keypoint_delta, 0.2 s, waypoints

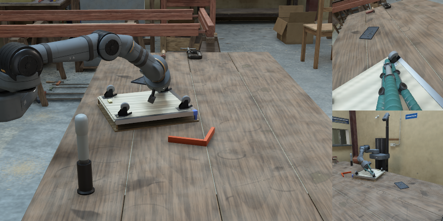R -28 584 1969, 5 50 87, 88 -42 20, 9. Base. Camera 649, 0 33 94, 100 1 0

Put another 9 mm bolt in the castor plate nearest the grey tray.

R499502499504498502496502500 B500500500
